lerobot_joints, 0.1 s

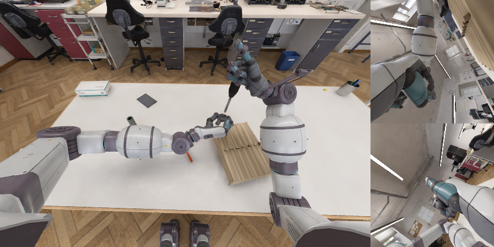R joints 32 22 3 117 126 -70 38, 506 -123 495, -59 76 28, 81 57 17, 0, tips 86 116 98, 31 45 89, 7 37 75. L joints 70 35 -95 117 -93 -32 59, 554 -179 260, 86 -48 15, 51 81 -28, 0, tips 24 -49 133, 28 -65 135, 9 -55 79. Torso joints 512. Base. Camera 166 1 714, 59 1 -81, 2 -100 0
{"right_j1.pos": 31.6, "right_j2.pos": 22.1, "right_j3.pos": 3.0, "right_j4.pos": 117.2, "right_j5.pos": 125.8, "right_j6.pos": -70.2, "right_j7.pos": 38.1, "right_grip.pos": 0, "right_thumb_x.pos": 86.2, "right_thumb_y.pos": 116.2, "right_thumb_z.pos": 98.0, "right_index_x.pos": 31.1, "right_index_y.pos": 45.1, "right_index_z.pos": 89.4, "right_middle_x.pos": 6.8, "right_middle_y.pos": 37.1, "right_middle_z.pos": 75.0, "left_j1.pos": 69.8, "left_j2.pos": 35.4, "left_j3.pos": -94.7, "left_j4.pos": 116.9, "left_j5.pos": -93.2, "left_j6.pos": -32.2, "left_j7.pos": 59.2, "left_grip.pos": 0, "left_thumb_x.pos": 24.0, "left_thumb_y.pos": -49.4, "left_thumb_z.pos": 133.1, "left_index_x.pos": 28.1, "left_index_y.pos": -64.9, "left_index_z.pos": 135.2, "left_middle_x.pos": 8.5, "left_middle_y.pos": -55.3, "left_middle_z.pos": 79.1, "t1.pos": 512.2, "forward.pos": 0.0, "left.pos": 0.0, "turn_left.pos": 0.0}

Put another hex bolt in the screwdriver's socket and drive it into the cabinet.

{"right_j1.pos": 31.8, "right_j2.pos": 22.3, "right_j3.pos": 3.0, "right_j4.pos": 117.3, "right_j5.pos": 125.7, "right_j6.pos": -70.3, "right_j7.pos": 38.1, "right_grip.pos": 0, "right_thumb_x.pos": 83.0, "right_thumb_y.pos": 118.4, "right_thumb_z.pos": 98.7, "right_index_x.pos": 32.0, "right_index_y.pos": 46.3, "right_index_z.pos": 83.7, "right_middle_x.pos": 7.7, "right_middle_y.pos": 41.0, "right_middle_z.pos": 72.5, "left_j1.pos": 69.8, "left_j2.pos": 35.4, "left_j3.pos": -94.7, "left_j4.pos": 116.9, "left_j5.pos": -93.2, "left_j6.pos": -32.2, "left_j7.pos": 59.3, "left_grip.pos": 0, "left_thumb_x.pos": 25.2, "left_thumb_y.pos": -52.6, "left_thumb_z.pos": 131.5, "left_index_x.pos": 28.2, "left_index_y.pos": -62.0, "left_index_z.pos": 133.4, "left_middle_x.pos": 8.4, "left_middle_y.pos": -55.3, "left_middle_z.pos": 79.9, "t1.pos": 512.3, "forward.pos": -0.1, "left.pos": -0.2, "turn_left.pos": 0.0}
